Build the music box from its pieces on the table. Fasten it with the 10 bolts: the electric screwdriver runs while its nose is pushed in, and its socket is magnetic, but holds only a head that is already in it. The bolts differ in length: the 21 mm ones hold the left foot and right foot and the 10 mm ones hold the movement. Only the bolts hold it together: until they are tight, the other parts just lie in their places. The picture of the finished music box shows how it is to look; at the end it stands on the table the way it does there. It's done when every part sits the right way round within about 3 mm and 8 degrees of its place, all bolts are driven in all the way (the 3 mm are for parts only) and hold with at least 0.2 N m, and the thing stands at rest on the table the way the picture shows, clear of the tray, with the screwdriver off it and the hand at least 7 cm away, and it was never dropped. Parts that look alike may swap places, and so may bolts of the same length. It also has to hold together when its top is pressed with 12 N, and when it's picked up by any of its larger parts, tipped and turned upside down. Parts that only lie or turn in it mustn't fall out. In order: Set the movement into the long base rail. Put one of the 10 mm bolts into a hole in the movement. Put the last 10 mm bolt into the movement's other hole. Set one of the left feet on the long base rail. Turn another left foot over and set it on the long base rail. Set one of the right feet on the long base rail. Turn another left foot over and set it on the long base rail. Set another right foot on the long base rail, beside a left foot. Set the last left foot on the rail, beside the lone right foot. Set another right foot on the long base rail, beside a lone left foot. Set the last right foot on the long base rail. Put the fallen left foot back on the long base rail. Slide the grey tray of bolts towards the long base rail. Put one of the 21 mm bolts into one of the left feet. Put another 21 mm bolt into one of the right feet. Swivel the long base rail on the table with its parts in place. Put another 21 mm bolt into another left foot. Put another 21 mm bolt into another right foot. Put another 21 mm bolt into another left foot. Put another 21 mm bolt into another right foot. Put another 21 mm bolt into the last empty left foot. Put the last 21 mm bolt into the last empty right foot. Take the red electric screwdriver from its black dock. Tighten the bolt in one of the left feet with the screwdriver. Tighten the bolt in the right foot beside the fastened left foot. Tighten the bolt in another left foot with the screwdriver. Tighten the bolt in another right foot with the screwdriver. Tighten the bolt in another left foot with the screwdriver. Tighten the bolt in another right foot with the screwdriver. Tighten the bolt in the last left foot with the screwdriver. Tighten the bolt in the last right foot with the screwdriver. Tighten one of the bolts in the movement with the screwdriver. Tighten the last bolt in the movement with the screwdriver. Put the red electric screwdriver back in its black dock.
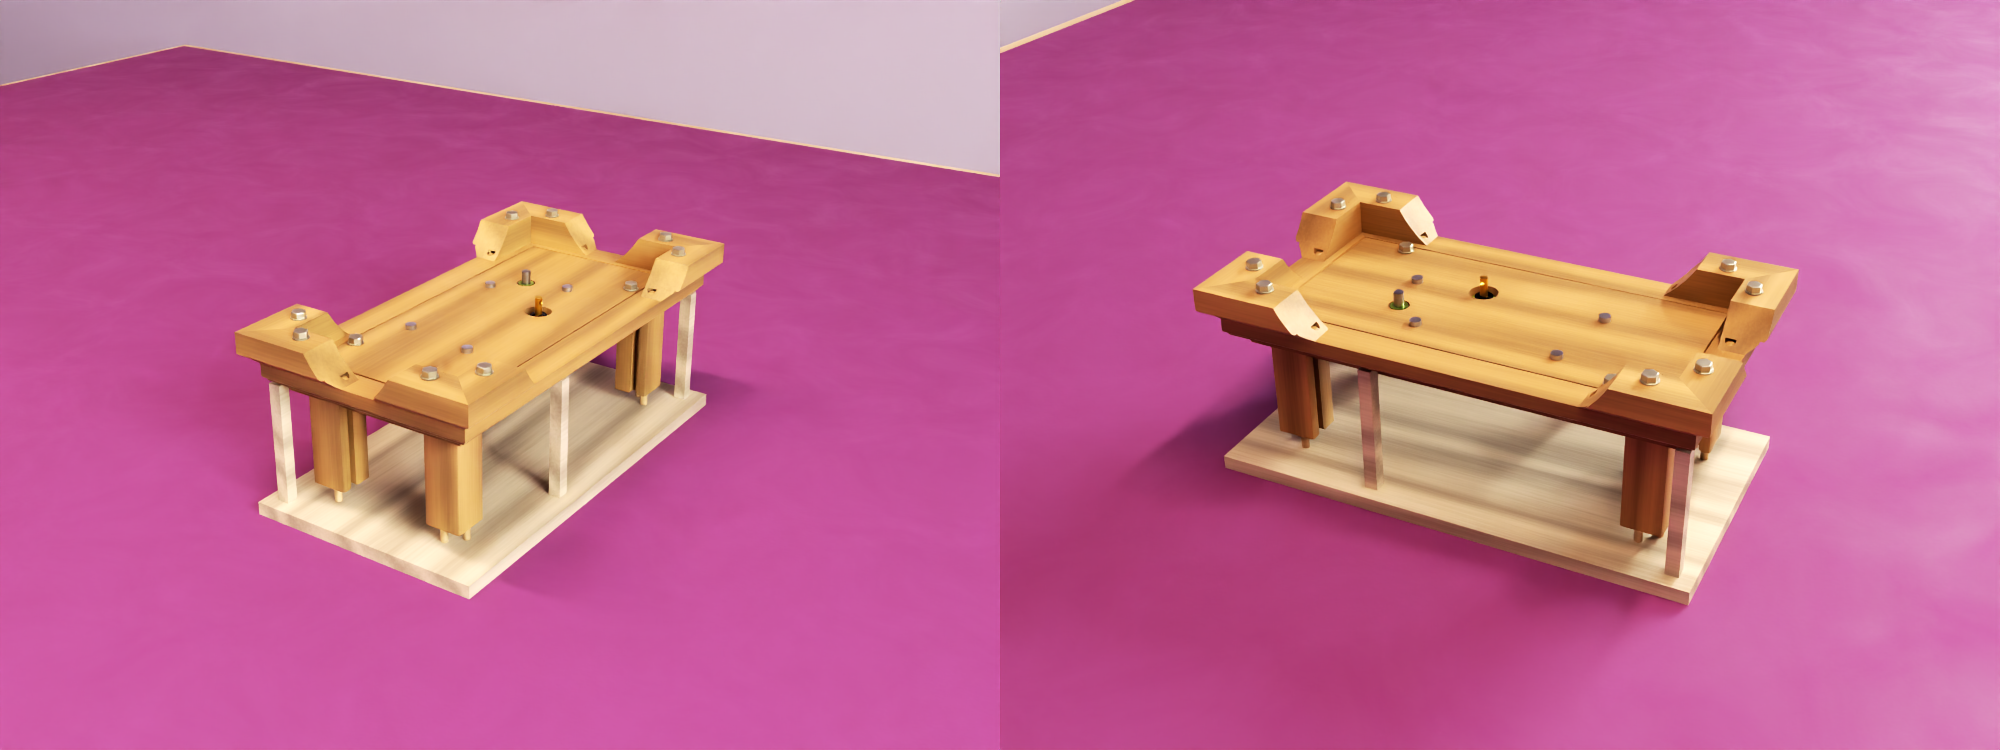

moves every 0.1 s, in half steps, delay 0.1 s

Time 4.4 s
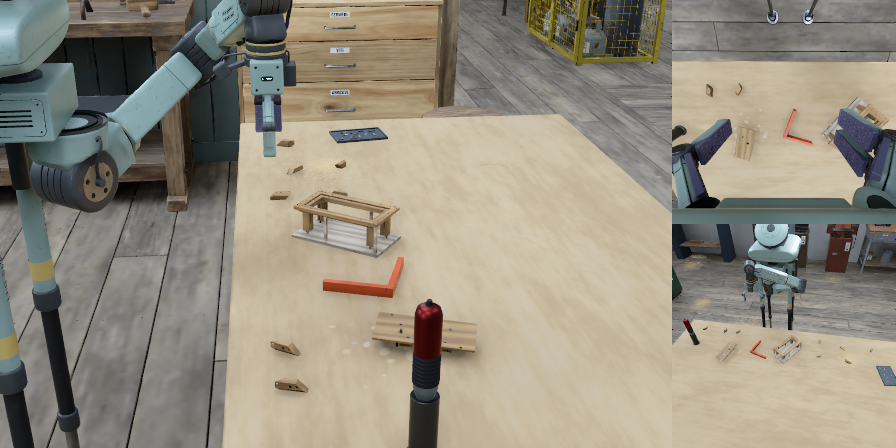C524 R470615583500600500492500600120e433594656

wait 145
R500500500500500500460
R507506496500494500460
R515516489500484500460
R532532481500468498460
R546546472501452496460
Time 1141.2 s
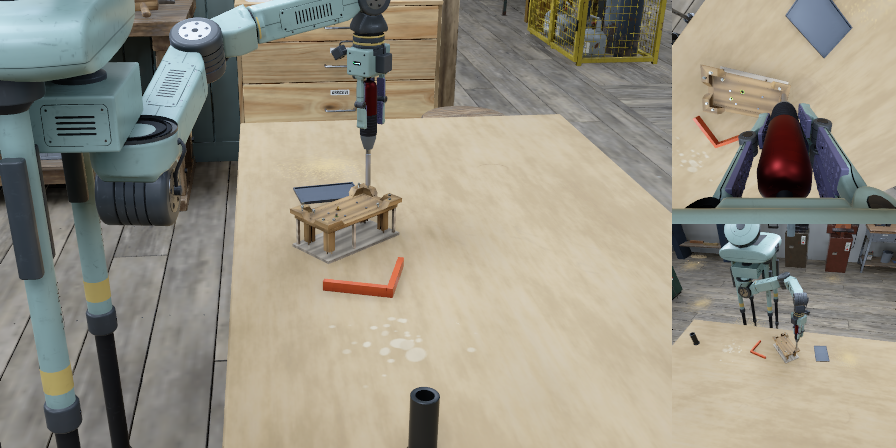C524 R515631670501600500558500581035e436587631

hold
hold
hold
hold
hold
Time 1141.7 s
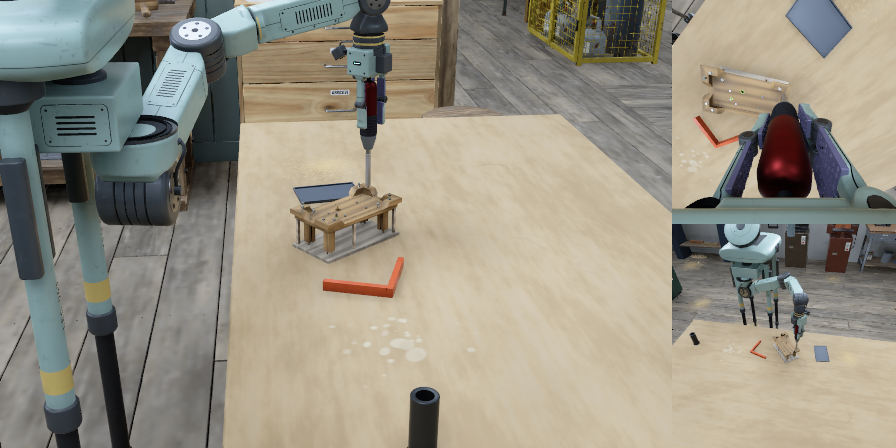C524 R515631670501600500558500581035e436587631

hold
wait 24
R500508500
R500512502
R500518500
R500524500
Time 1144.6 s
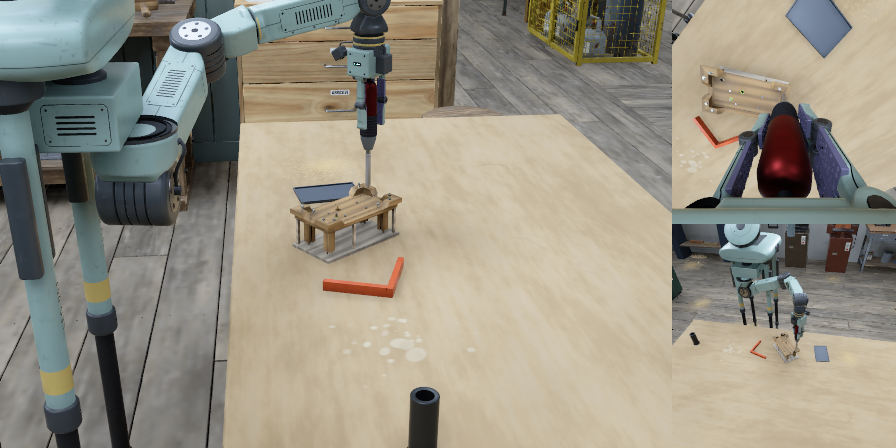C524 R515631670501600500558500581035e435587631

R500526500
R500526500
hold
R500526500
hold
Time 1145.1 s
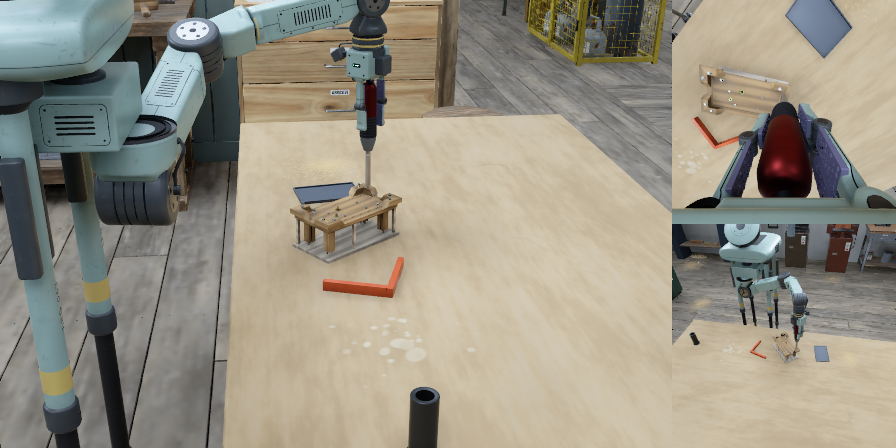C524 R515631670501600500558499581035e435587631

hold
R501528502
hold
R502526500
hold
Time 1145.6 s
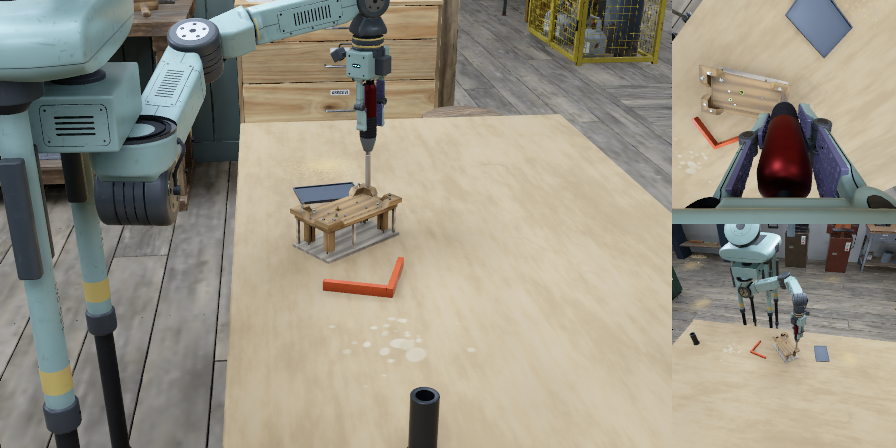C524 R515632670501600500558499581035e435588631

hold
hold
hold
R500526502
hold
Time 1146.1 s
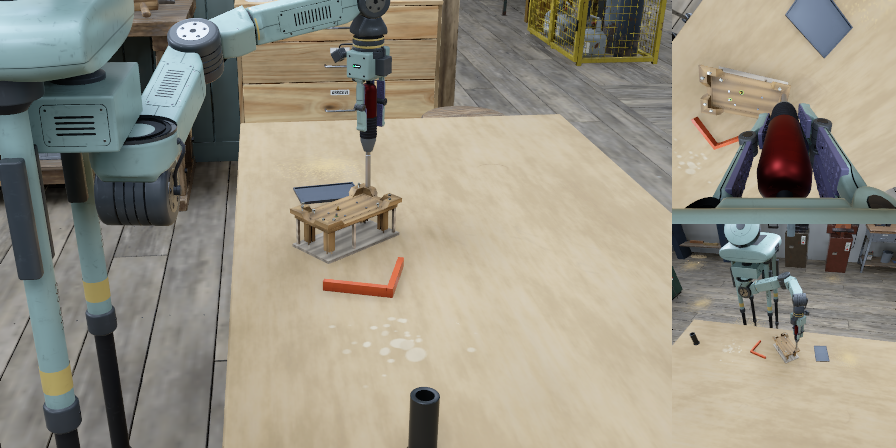C524 R515632670501600500558499581035e435588631

hold
hold
hold
hold
hold
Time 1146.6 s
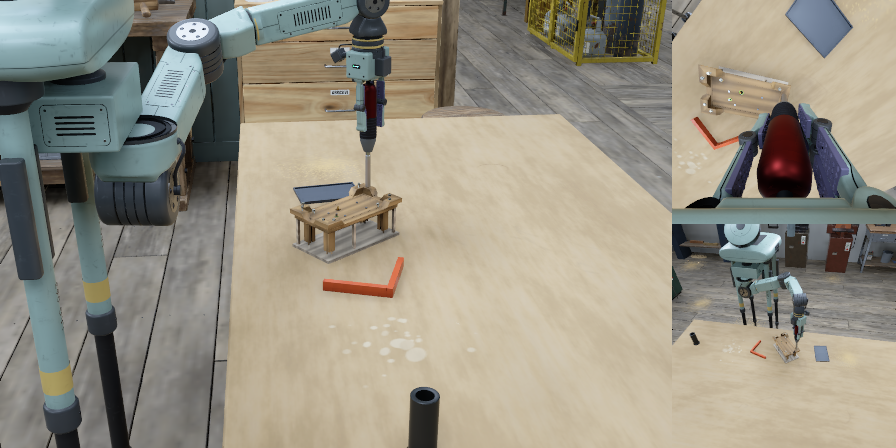C524 R515632670501600500558499581035e435588632

hold
hold
R500526502
hold
hold
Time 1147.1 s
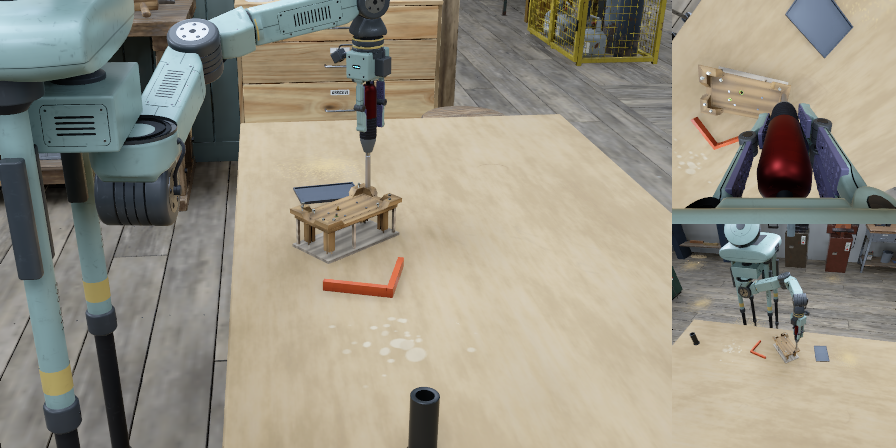C524 R515632670501600500558499581035e434588632

R502524500
hold
hold
hold
R500526500
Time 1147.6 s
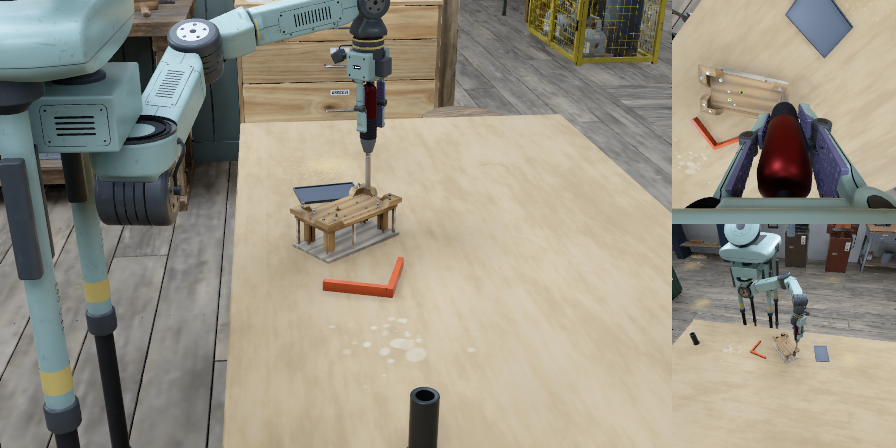C524 R515632670501600500558499581035e435588632

hold
hold
R501526502
hold
R500526502
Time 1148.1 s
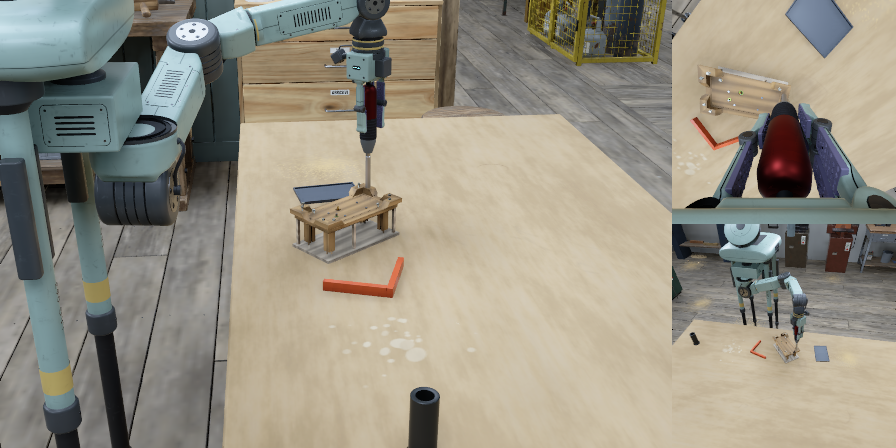C524 R515633670501600500558499582035e434588632

R498528501
R500526500
hold
hold
hold
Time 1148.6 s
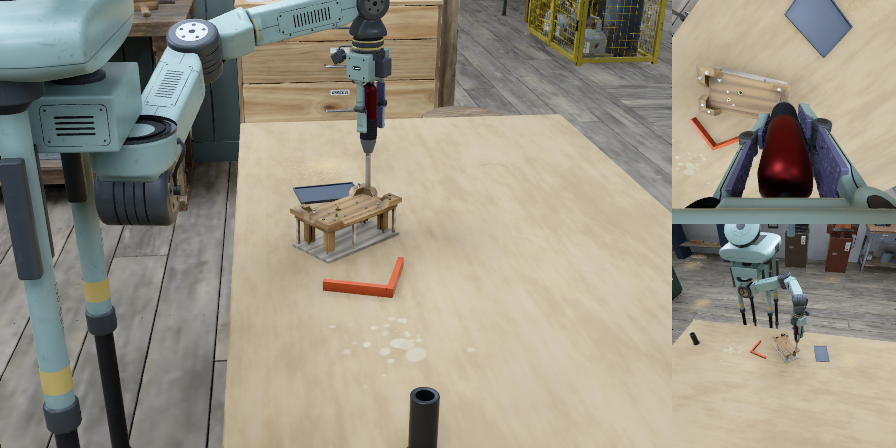C524 R515633670501600501558498581035e434588632

hold
hold
R500526502
hold
hold
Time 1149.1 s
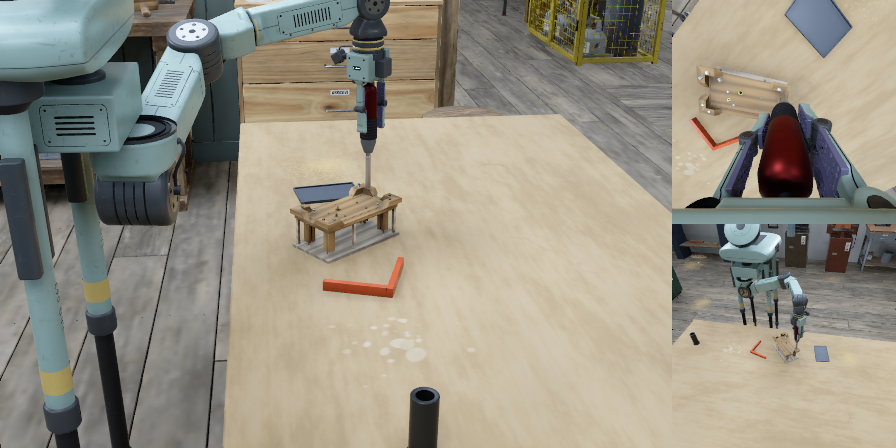C524 R515633670501600501558499581035e434588632

hold
hold
hold
hold
hold
hold
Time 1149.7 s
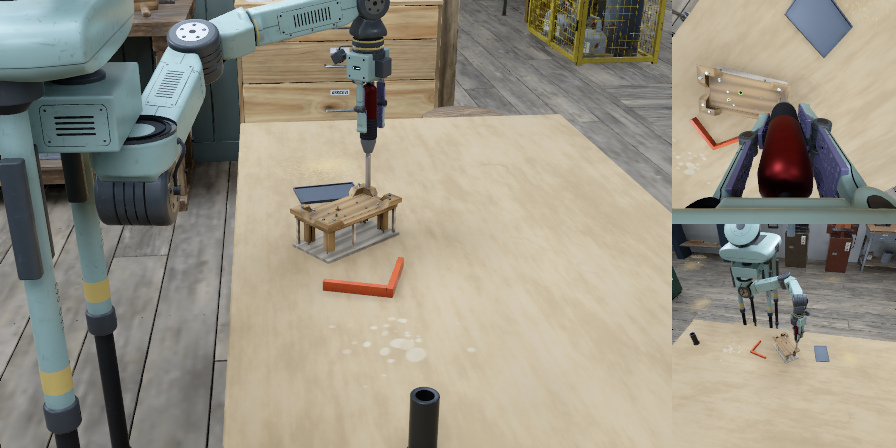C524 R515633670501600501558499581035e434588632

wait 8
R500520500
R500512500
R498506501498500501500
R492500500499500498500
R481500501499500489500
R470506503498500483500
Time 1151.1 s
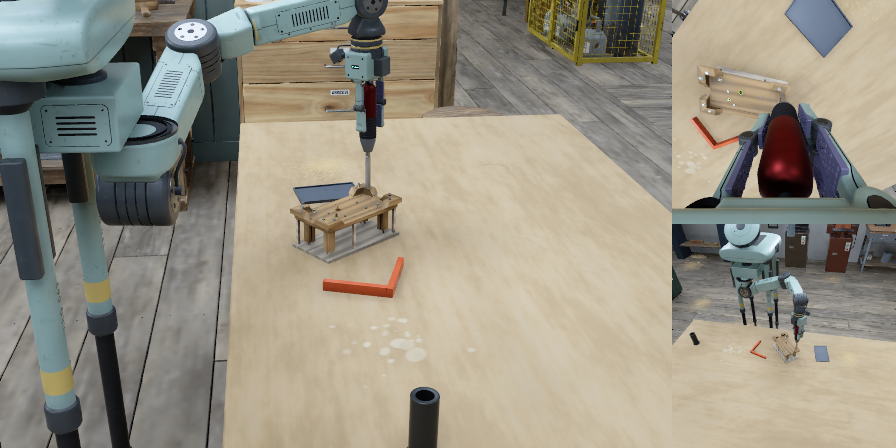C524 R514632670505600500558497581035e430588632

R468508504497500481500
R468508504497500481500
R468510502499500481500
R467510500499500481500
R467510500499500481500
